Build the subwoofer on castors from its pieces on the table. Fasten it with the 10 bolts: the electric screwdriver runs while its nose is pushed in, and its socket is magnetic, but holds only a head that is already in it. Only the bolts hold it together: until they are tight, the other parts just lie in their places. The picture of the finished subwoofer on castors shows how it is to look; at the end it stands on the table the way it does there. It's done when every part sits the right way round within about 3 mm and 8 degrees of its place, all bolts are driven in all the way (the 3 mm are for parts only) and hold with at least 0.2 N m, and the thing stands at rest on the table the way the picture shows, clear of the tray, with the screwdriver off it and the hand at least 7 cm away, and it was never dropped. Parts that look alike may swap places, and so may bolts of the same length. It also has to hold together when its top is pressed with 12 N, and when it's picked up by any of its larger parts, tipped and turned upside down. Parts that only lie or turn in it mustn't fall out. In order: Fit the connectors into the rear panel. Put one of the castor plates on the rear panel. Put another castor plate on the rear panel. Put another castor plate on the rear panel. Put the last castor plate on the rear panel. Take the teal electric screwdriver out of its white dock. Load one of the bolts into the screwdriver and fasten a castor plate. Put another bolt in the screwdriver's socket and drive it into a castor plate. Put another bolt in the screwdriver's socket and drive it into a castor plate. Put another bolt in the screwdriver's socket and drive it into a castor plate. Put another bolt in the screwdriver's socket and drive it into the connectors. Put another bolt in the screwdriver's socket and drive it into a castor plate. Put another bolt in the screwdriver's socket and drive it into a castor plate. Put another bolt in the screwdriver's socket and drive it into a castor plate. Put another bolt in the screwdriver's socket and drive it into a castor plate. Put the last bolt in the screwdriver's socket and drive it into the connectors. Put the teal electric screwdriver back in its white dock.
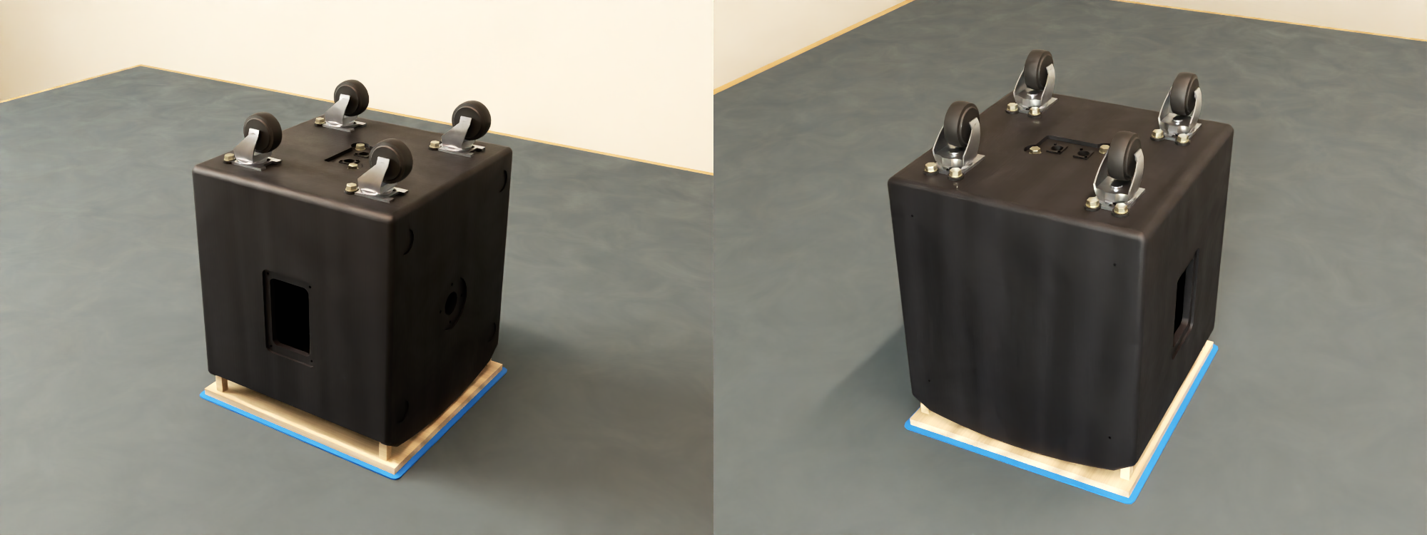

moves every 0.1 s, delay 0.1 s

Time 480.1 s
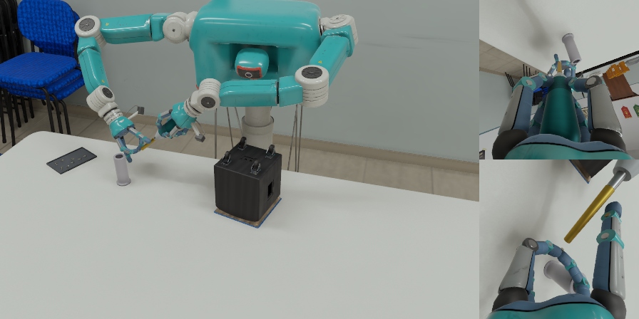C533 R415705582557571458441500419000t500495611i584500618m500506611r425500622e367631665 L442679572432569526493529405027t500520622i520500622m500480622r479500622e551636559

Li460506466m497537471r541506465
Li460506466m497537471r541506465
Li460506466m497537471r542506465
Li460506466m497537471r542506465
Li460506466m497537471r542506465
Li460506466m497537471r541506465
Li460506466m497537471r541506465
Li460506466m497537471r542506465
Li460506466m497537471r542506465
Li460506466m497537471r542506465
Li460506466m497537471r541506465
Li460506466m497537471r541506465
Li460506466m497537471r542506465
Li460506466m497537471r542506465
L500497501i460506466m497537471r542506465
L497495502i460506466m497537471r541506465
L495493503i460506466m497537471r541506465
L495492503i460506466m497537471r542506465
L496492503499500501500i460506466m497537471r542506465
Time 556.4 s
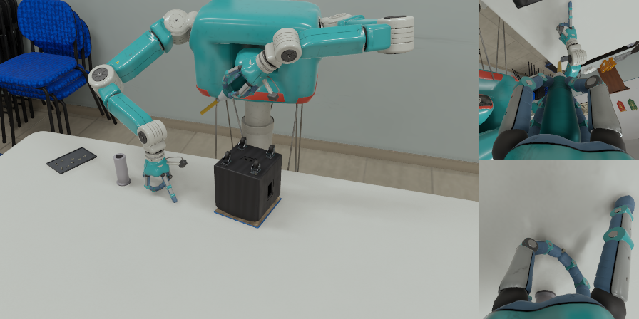C533 R433730564500600500424500435000t500495611i592500613m500506611r409500613e387658617 L494639559432568525493529404026t500520622i520500622m500480622r479500622e602599557

Ri494500504r505500504e499491494 Li459506463r541506466
Rr505500504 Li459506463r541506466
R500500501 Li459506463r541506466
R500500501m500492494r506500504 Li459506463r541506466
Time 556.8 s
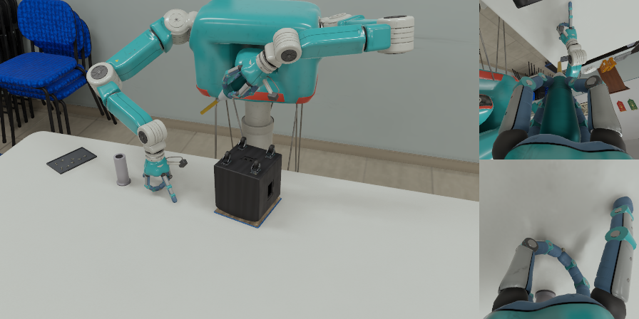C533 R433730564500600500424500435000t500495611i590500613m500506611r409500613e387656615 L494639559432568525493529404026t500520622i520500622m500480622r479500622e602599557

R500499501t500507494m500489491 L500498501i459506463r541506466
R500498501m500488491 Li459506463r541506466
R500496501 Li459506463r541506466
R500493501i494500504r506500504 Li459506463r541506466
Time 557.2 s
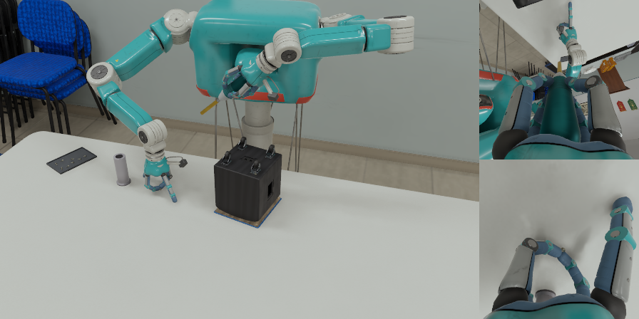C533 R433729564500600500424500435000t500495611i589500614m500506611r411500614e387655615 L494639559432568525493529404026t500520622i520500622m500480622r479500622e602599557

R500493501i494500504r506500504 Li459506463r541506466
Ri494500503r506500503 Li459506463r541506466
Ri494500503r505500503 Li459506463r541506466
Ri494500503r504500502 Li459506463r541506466
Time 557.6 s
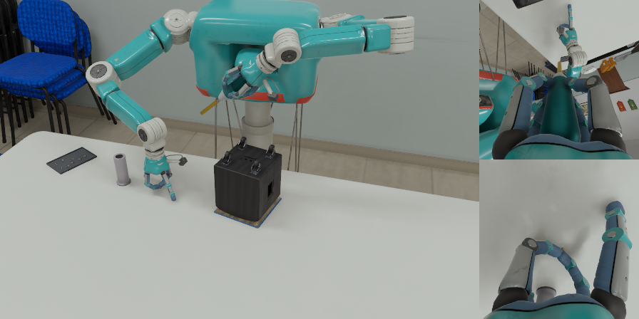C533 R433728564500600500424500435000t500495611i581500619m500506611r419500619e386655615 L494639559432568525493529404026t500520622i520500622m500480622r479500622e602599557

Ri494500503r504500502 Li459506463r541506466
Li459506463r541506466
Li459506463r541506466
Rr503500501 Li459506463r541506466
Li459506463r541506466
Rr503500501 Li459506463r541506466
Li458506463r541506466
Li458506463r541506466
Li459506463r541506466
Li459506463r541506466
Li458506463r541506466
Li458506463r541506466
Li458506463r541506466
Li458506463r541506466
Li458506463r541506466
Li458506463r541506466
Li458506463r541506466
Li458506463r541506466
Li458506463r541506466
Li458506463r541506466
Li458506463r541506466
Li458506463r541506466
Li458506463r541506466
Li458506463r541506466
Li458506463r541506466
Li458506463r541506466
Li458506463r541506466
Li458506463r541506466
Li458506463r541506466
Li458506463r541506466
Li458506463r541506466
Li458506463r541506466
Li458506463r541506466
Li458506463r541506466
Li458506463r541506466
Li458506463r541506466
Li458506463r541506466
Li458506463r541506466
Li458506462r541506465
Li458506462r541506465
Li458506463r541506466
Li459506463r541506465
Li458506463r541506466
Li458506463r541506466
Li458506463r541506466
Li458506462r541506465
Li458506462r541506465
Li458506463r541506466
Li459506463r541506465
R500497501499499500500 L499498502i458506463r541506466
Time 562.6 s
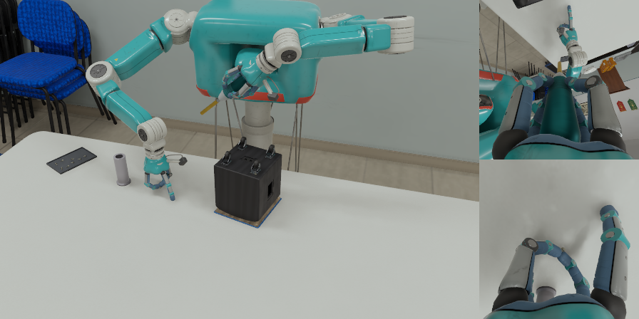C533 R433728564500600500424500435000t500495611i578500621m500506611r422500621e386655615 L494639559432568525493529404026t500520622i520500622m500480622r479500622e602599557

R499494501499499499500 L494501503i458506463r541506466
R496488504497499496500m500488490 L485506505i458506463r541506466
R492481510493497491500 L473511507i458506462r541506465
R488476516489495486500 L465515510i458506462r541506465
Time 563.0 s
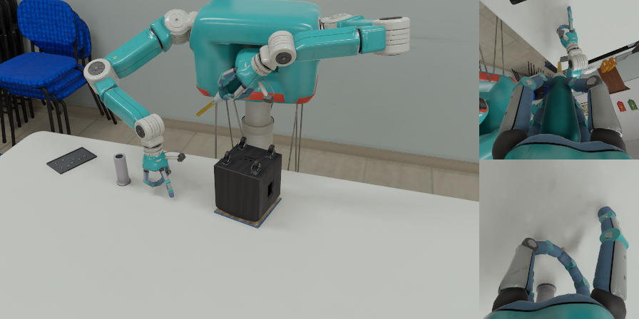C533 R431724565507600495426501433000t500495611i575500622m500506611r424500621e381652621 L488642560432568525493529404026t500520622i520500622m500480622r479500622e596599555

R486472520485494483500 L460518512i458506463r541506466
R486471521483493481500 L459520512i458506463r541506466
R486470522483493481500 L460521511i458506463r541506466
R486470521483493482500 L460521510i458506462r541506465
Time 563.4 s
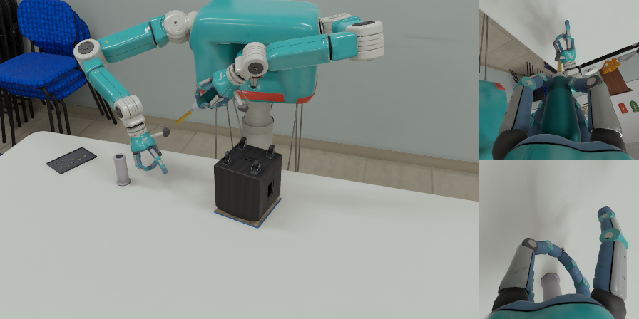C533 R426712574534590474434504425000t500495611i575500622m500506611r424500621e369640644 L470652565432569526493529405026t500520622i520500622m500480622r479500622e578602553

R486471520483494483500 L461522510499500501500i458506462r541506465
R487474516484495485500 L463523511i458506462r541506465
R490480511488497489500 L467523511500499501500i458506463r541506466
R494488506492498494500 L472522511i458506463r541506466
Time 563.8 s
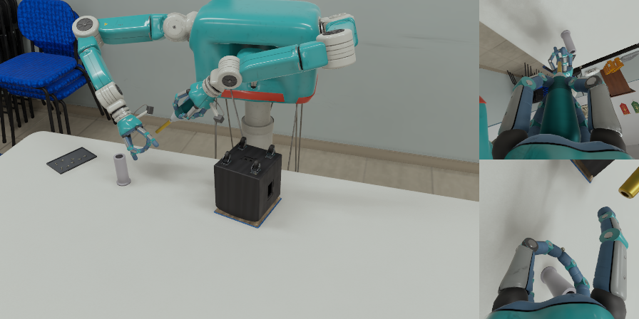C533 R420701580554574460440500420000t500495611i575500622m500506611r424500621e367628661 L453663569431568525493529404026t500520622i520500622m500480622r479500622e560609555

R498494502496499497500 L477519508i458506463r541506466
R500497501 L482515506i458506463r541506466
L490509503i458506463r541506466
L496503502i458506463r541506466
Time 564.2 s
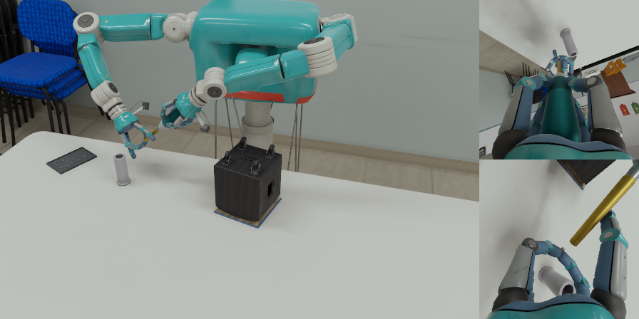C533 R420700581557571457441499420000t500495611i575500622m500506611r424500621e367628663 L445671572431568525493529404026t500520622i520500622m500480622r479500622e552614557

L499499501i458506463r541506466
Li458506463r541506466
Li458506463r541506466
Lt500469479i458506463r541506466
Li458506463r541506466
Lt500470479i458506462r541506465
Li458506463r541506466
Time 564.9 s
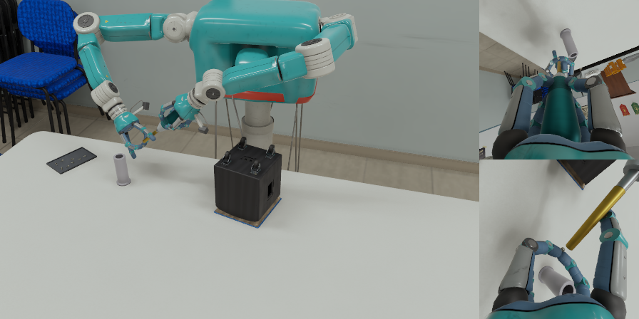C533 R420700581557571458441499420000t500495611i575500622m500506611r424500621e367628663 L445671572431568525493529404026t500520622i520500622m500480622r479500622e551614557

Li458506462r541506465
Li458506463r541506466
Li458506463r541506466
Li458506463r541506466
Li458506463r541506466
Rt500507495 Li458506463r541506466
Li458506463r541506466
Li458506463r541506466
Li458506463r541506466
Li458506463r541506466
Li458506463r541506466
Li458506463r541506466
Li458506463r541506466
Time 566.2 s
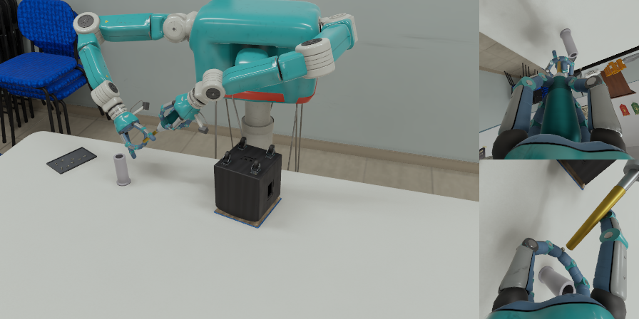C533 R420700581557571458441499420000t500495611i575500622m500506611r424500621e367628663 L445671572431568525493529404026t500520622i520500622m500480622r479500622e551614557

Li458506463r541506466
Li458506463r541506466
Li458506463r541506465
Li458506463r541506465
Li458506463r541506466
Li458506463r541506466
Li458506463r541506465
Li458506463r541506465
Li458506463r541506465
L501497502499500501500i458506463r541506466
L502497503498499502500i458506463r541506466
L502498504497498502500i458506463r541506465
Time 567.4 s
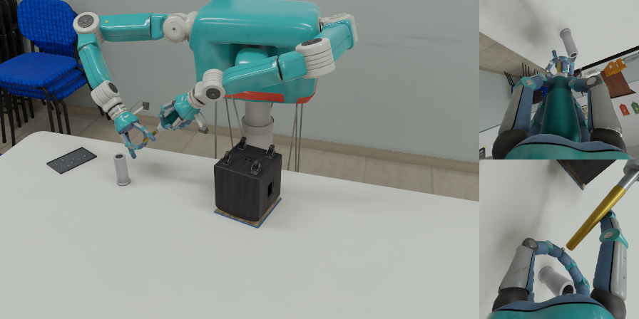C533 R420700581557571458441499420000t500495611i575500622m500506611r424500621e367628663 L445671572430567524493528404026t500520622i520500622m500480622r479500622e552613557

L502498504498499502500i458506463r541506465
Li458506463r541506465
Li458506462r541506465
Li458506462r541506465
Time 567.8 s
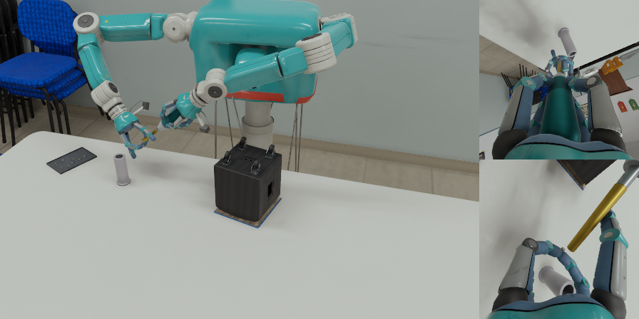C533 R420700581557571458441499419000t500495611i575500622m500506611r424500621e367628663 L445671573428566522494525403026t500520622i520500622m500480622r479500622e552611557

Li458506462r541506465
Li458506462r541506465
Li458506462r541506465
Li458506462r541506465
Li458506462r541506465
Li458506462r541506465
Li458506462r541506465
Li458506462r541506465
Li458506462r541506465
Li458506462r541506465
Li458506462r541506465
Li458506462r541506465
Li458506462r541506465
Li458506462r541506465
Li458506462r541506465
Li458506462r541506465
Li458506462r541506465
Li458506462r541506465
Li458506462r541506465
Li458506462r541506465
Li458506462r541506465
Li458506462r541506465
Li458506462r541506465
Li458506462r541506465
Li458506462r541506465
L501499501i458506462r541506465
L501502500i458506462r541506465
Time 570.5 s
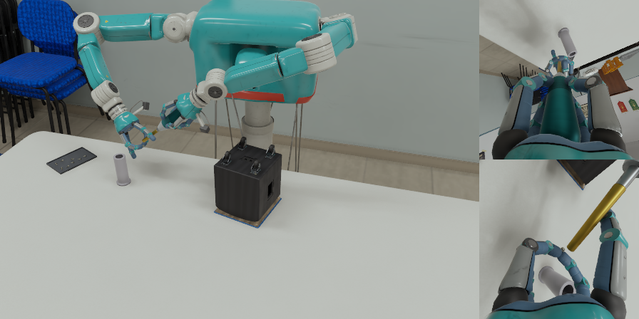C533 R420700581557571458441499419000t500495611i575500622m500506611r424500621e367628663 L445671573429566522494525403026t500520622i520500622m500480622r479500622e552611557

L501505499i458506462r541506465
L500506499i458506462r541506465
L500504499i458506462r541506465
R500497501 L499502500i458506462r541506465
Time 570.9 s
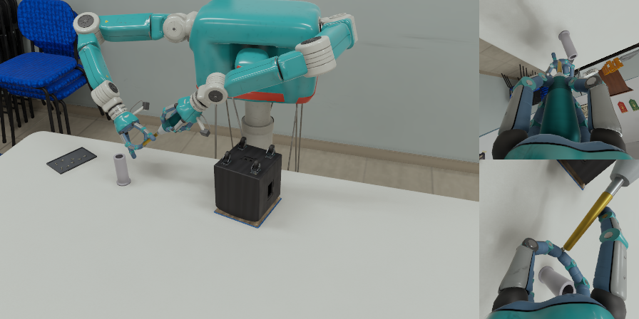C533 R420700581557571458441499419000t500495611i575500622m500506611r424500621e367628663 L445675572429566522494525403026t500520622i520500622m500480622r479500622e551614557

L499500501i458506462r541506465
R500498501 Li458506462r541506465
Li458506463r541506466
Li458506462r541506465
Li458506462r541506465
Li458506462r541506465
Li458506463r541506466
Li458506463r541506466
Li458506462r541506465
Li458506462r541506465
Li458506462r541506465
Li458506463r541506466
L500498501500499500500i458506463r541506466
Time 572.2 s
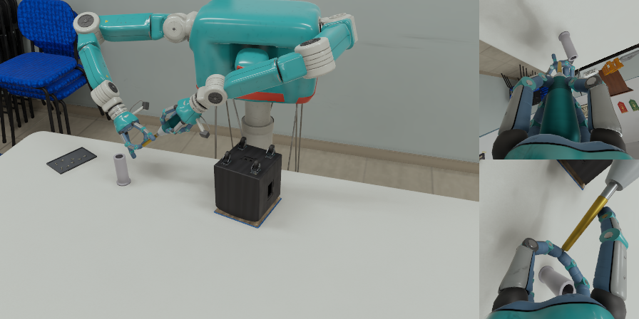C533 R420700581557571458441499419000t500495611i575500622m500506611r424500621e367628663 L445675572428566522494525403026t500520622i520500622m500480622r479500622e551614557

L500498501504495498500i458506462r541506465
L500497502510491497500i458506462r541506465
L500498501513488496500i458506462r541506465
L500498500514487495500i458506463r541506466
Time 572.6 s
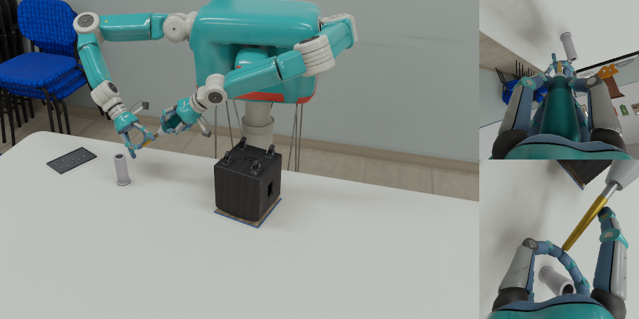C533 R420700581557571458441499419000t500495611i575500622m500506611r424500621e367628663 L445675572429567522507537407026t500520622i520500622m500480622r479500622e550612558

L500498501514487495500i458506463r541506466
L500498501514488496500i458506462r541506465
L500498501514488496500i458506463r541506466
L500497501513487496500t500470480i458506463r541506466
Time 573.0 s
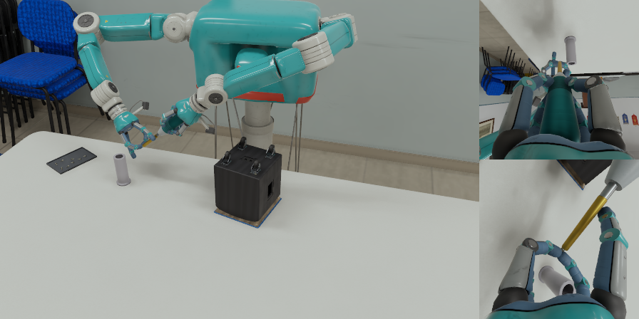C533 R420700581557571458441499419000t500495611i575500622m500506611r424500621e367628663 L445675572429567522526555421026t500520622i520500622m500480622r479500622e550611558

L500497501513487496500i458506463r541506466
L500498502514487495500i458506462r541506465
L500498501514488495500i458506462r541506465
L500498501514488496500i458506463r541506466
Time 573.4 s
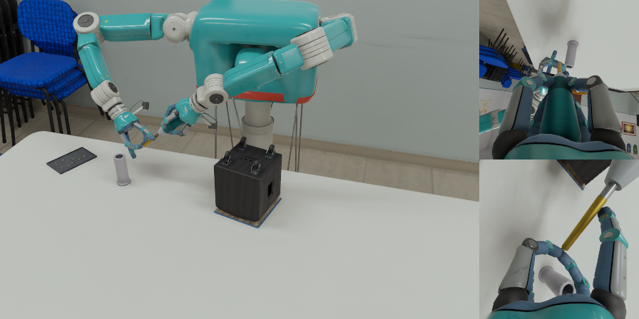C533 R420700581557571458441499419000t500495611i575500622m500506611r424500621e367628663 L445675572429567522544567440026t500520622i520500622m500480622r479500622e548608559

L500498501514487496500i458506463r541506466
L500498501513487496500i458506463r541506466
L500498500513487496500t500470479i458506463r541506465
L501497500513488496500i458506463r541506465
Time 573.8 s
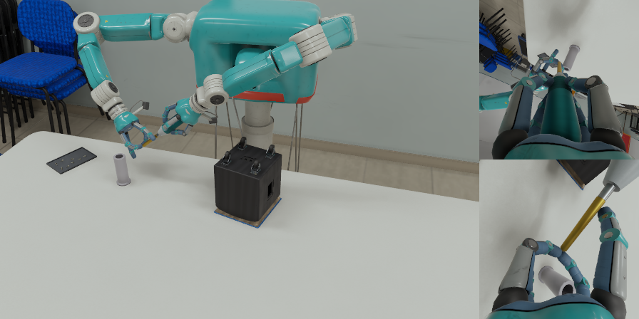C533 R420700581557571458441499419000t500495611i575500622m500506611r424500621e367628663 L445675572429566522558574465026t500520622i520500622m500480622r479500622e547606560

L501497500509492497500i458506463r541506465
Li458506462r541506465
Li458506462r541506465
L500497501500500500500i458506462r541506465
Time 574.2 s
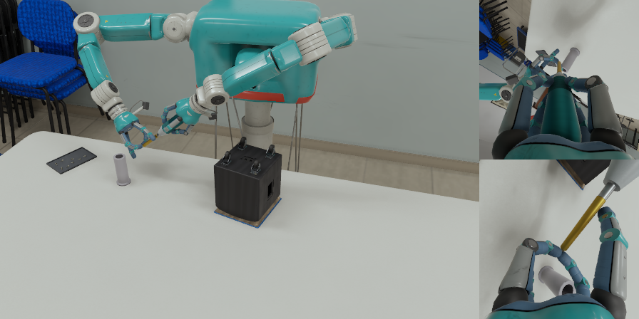C533 R420700581557571458441499419000t500495611i575500622m500506611r424500621e367628663 L445675572429566523562575475026t500520622i520500622m500480622r479500622e547606560

Li458506462r541506465e493488506
Li458506463r541506465
Li458506463r541506466
Li458506463r541506465
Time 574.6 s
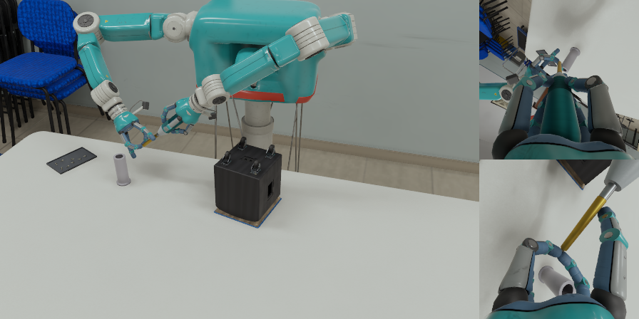C533 R420700581557571458441499419000t500495611i575500622m500506611r424500621e367628663 L445675572429566523562575475026t500520622i520500622m500480622r479500622e546603562

L501498501496503501500i458506463r541506465
L500498501490509503500i458506463r541506465
L499498502487512504500i458506463r541506465
L500499501486513505500i458506463r541506465
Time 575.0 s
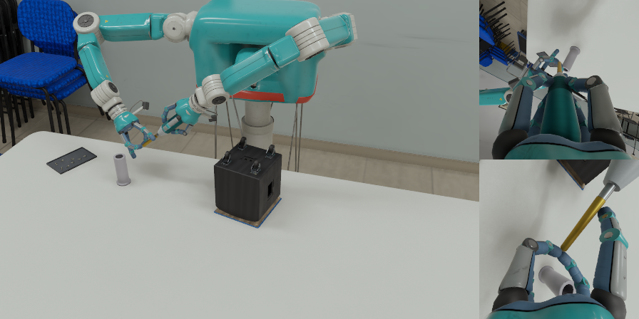C533 R420700581557571458441499419000t500495611i575500622m500506611r424500621e367628663 L445675572429567522556573460026t500520622i520500622m500480622r479500622e546603561

L500499501486513505500i458506463r541506465
L500498501486513504500i458506463r541506465
L500498501486512504500i458506463r541506465
L500498501486512504500i458506463r541506465
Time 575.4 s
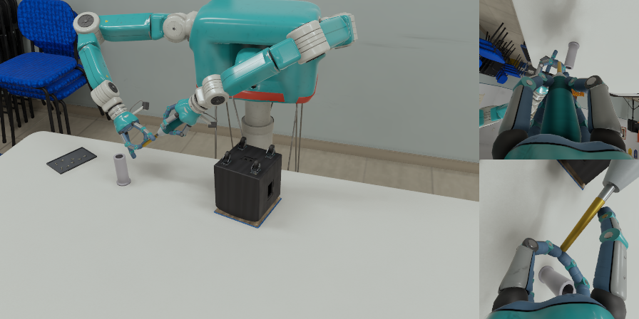C533 R420700581557571458441499419000t500495611i575500622m500506611r424500621e367628663 L445676572429567522541565436026t500520622i520500622m500480622r479500622e546605561

L500498501487513504500i458506463r541506465
L499498500486513505500i458506463r541506465
L500498501486512505500i458506462r541506465
L500498502486512504500i458506463r541506465
